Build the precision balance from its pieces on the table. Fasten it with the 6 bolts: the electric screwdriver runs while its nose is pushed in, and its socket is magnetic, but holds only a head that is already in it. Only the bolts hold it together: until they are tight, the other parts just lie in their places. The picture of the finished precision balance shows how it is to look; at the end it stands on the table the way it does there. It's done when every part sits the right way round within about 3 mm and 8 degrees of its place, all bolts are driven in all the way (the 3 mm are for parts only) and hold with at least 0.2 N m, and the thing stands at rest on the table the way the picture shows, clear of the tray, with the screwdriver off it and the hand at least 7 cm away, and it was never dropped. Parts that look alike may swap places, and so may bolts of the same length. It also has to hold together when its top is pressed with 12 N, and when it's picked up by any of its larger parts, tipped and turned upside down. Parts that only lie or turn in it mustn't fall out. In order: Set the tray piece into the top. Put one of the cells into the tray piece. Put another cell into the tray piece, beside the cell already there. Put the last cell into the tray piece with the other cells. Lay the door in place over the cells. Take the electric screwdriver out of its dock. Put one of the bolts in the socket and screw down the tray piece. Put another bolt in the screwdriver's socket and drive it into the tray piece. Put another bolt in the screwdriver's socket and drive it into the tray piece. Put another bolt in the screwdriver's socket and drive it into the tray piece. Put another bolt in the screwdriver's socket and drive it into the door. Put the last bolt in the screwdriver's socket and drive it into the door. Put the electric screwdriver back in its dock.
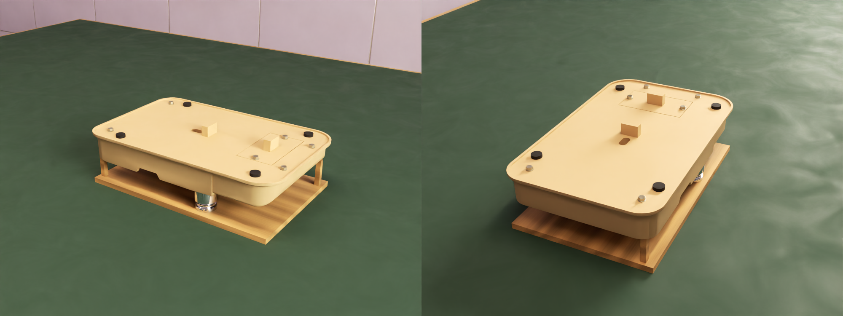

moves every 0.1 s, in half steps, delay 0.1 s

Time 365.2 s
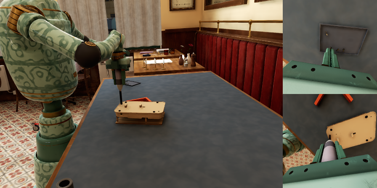C518 R468573517500600500596500471033e450525447 L457609672500600500564500423002e389528666

hold
hold
hold
Re541388490
hold
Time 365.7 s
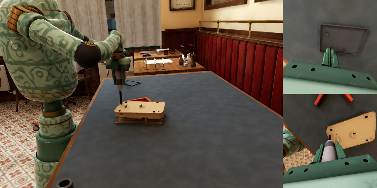C518 R468573517500600500596500471033e450525447 L456609672500600500564500423002e389528666

R500508498
hold
hold
hold
hold
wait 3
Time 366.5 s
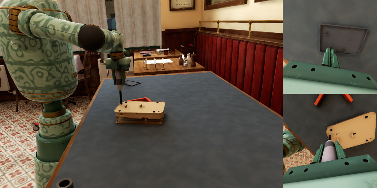C518 R468573518500600500596500471033e456510446 L457609672500600500564500423002e389529666

hold
hold
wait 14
R500506498502500500500 L502494494500490500500
R500504496 L505488486498476500500
R500502494506500500500 L505484480498464500500
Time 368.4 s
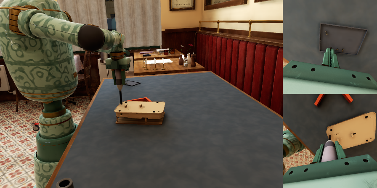C518 R468573517500600501596500471033e456510446 L457608671501600500568500427002e389528666

R501502488510500500500 L503486474496454502500
R501500484516500501500 L506486466494446504500
R501500480520502501500 L508484460492438504500
R501504478524502501500 L510484452490434504500
R499506474528500501500 L512486449488432505500
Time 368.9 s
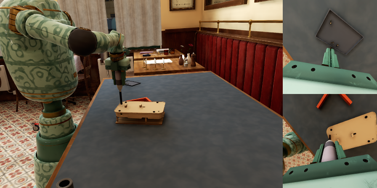C518 R468573514499599515595506471033e450513437 L459604662500600495595498468002e390527666

R499506472530500501500 L513486443484432507500
R499508472528500501500 L513486437484434509500
R499506476522500501500 L513488433483434511500
R499502478516500503500 L511490430481434513500
R501492484508500500500 L509490426479436515500
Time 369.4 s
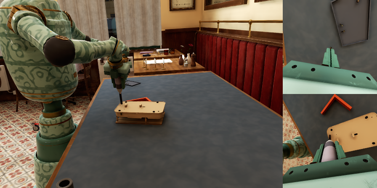C518 R469574507498591541596514474033e436517422 L462601645500598480595507531002e393529665

R500484490504498500500 L512488422477438517500
R506470500502492496500 L512488418477438521500
R510456508500486494500 L516488419477440523500
R515444523496480490500 L518488417477440525500
R520436539495476488500 L520488417479440527500
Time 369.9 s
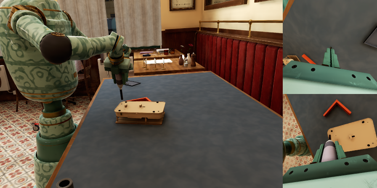C518 R470567506498590543598511481033e435515419 L466598624499592460559532574002e397532662

R529442555495470486500 L518490413477442531500
R535456568493466484500 L518490411476444533500e521528471
R533472572493468486500 L518490415478446533500
R529484565495472486500 L516492415478446537500
R522498553496478490500 L516492417478448539500
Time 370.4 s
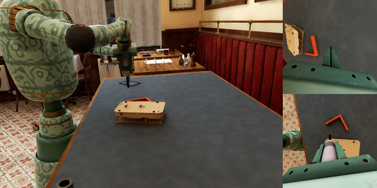C518 R479555523498593537599498510033e449510435 L471595600499581442501558581002e403539655

R516508541498484492500 L516492417478450541500
R511508525 L516490417478452543500
R504502508500498498500 L516488415480452545500
R500498500 L514488417482454547500
L514488423484454547500
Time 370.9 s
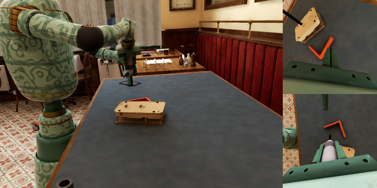C518 R482557531499594535598493520033e455511445 L476593577499568426442560556002e410544647

L511490426486456549500
L511492430486458551500
L511494430488460551500
L511496430490462550500
L509498434494468544500
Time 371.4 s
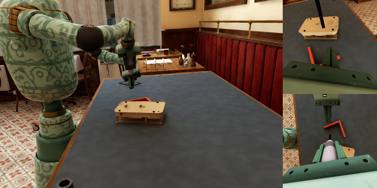C518 R482557531499594535598493520033e455511445 L480591557500557418405527519002e417548638

L507500440494474536500
L506500450497482526500e512512467
L504502462497488518500
L501502474500494510500
hold
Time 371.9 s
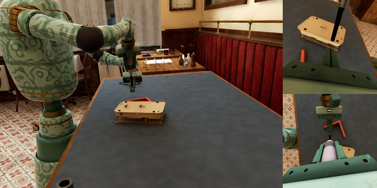C518 R482557531499594535598493520033e455511444 L481592543500554416400500500002e421550629

hold
hold
hold
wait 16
R498502500
R500508500
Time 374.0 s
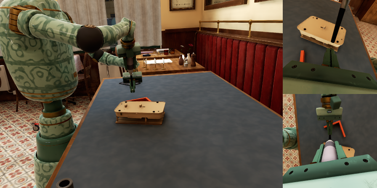C518 R482557531499594535598493520033e455511444 L482592542500554416400500500002e422550628

R498512500
R498514500
R498512502
R498510504 L500498500
R498506502
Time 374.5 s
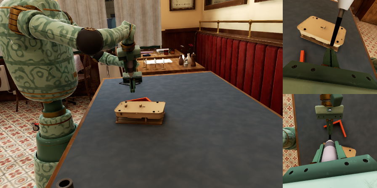C518 R482561531499594535598493520033e454513445 L482592542500554416400500500002e422550628

R498504502
L498498500
R498500500
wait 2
R500498500
hold
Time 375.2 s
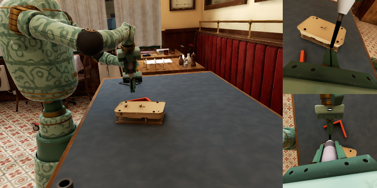C518 R482562531499594535598493520033e454514445 L482592542500554416400500500002e422550628

R500498502
hold
R498500502
R498500500
R498500498
hold
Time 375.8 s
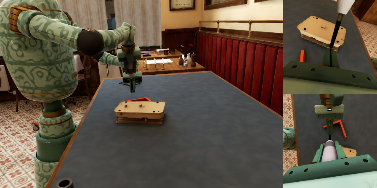C518 R482562532499594535598493520033e454514445 L482592542500554416400500500002e422550628

R500500500
R502500500
R502500502
R500498504
R498498502
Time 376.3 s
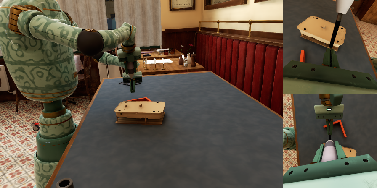C518 R482562531499594535598494520033e454514445 L482592542500555416400500500002e422550628

R496498502500508502500
R496500500499536514500
R498500500501562524500
R498500498501572526500
R500500498499574528500
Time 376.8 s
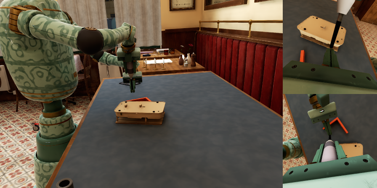C518 R482562532499593535599505488033e454513445 L482592542500554416400500500001e422550628

R500500498499574528500
R500500500499572528500
R500498500499574528500
R498498502501564524500
R498498502501536514500
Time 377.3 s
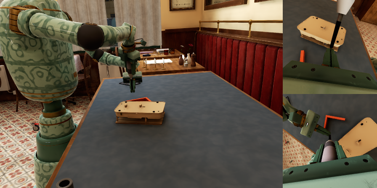C518 R482562531499594535565527429033e455509445 L482592542500554416400500500002e422550628

R498498500500510504500
hold
hold
Re502492500
hold
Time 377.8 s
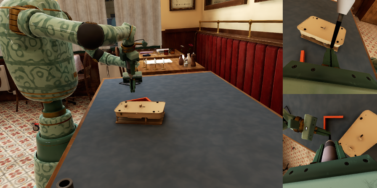C518 R482562531499594535556529423033e455508445 L482592542500554416400500500002e422550628

hold
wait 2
R500498500
hold
R500496500
R502496500
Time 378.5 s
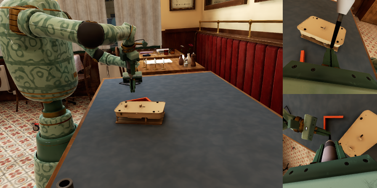C518 R482562531499594535556529423033e456507445 L482591542500554416400500500002e422550628

hold
hold
hold
L498500500500498500500
hold
hold
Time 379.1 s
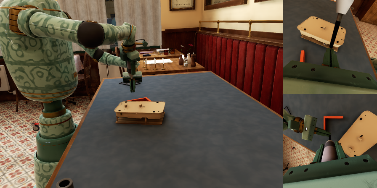C518 R483562531499594535557529423033e456507445 L482591542501554416400500499002e422550629

hold
R500498502
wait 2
R498498502 L500498500
R496498500
R496500498
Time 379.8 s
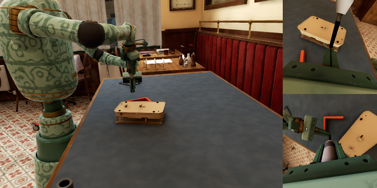C518 R483562532499594535556529423033e456507445 L482592542501554416400500499002e422550629

hold
R498500496
R500500498
R502500500
R502498500
